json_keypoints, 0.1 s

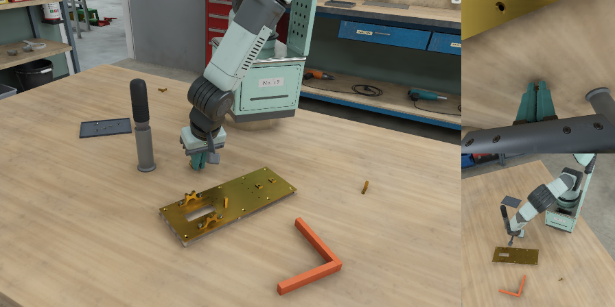R 238 256 23, 5 -35 -94, 99 16 -1, 6. Camera 400 960 506, -28 -80 -53, -95 31 4
{"arm": {"points": [231.6, 298.0, 135.7, 224.7, 254.3, 23.4, 250.4, 258.4, 23.2]}}

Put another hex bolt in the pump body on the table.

{"arm": {"points": [233.9, 299.6, 132.8, 230.0, 256.7, 20.3, 250.0, 260.0, 20.2]}}
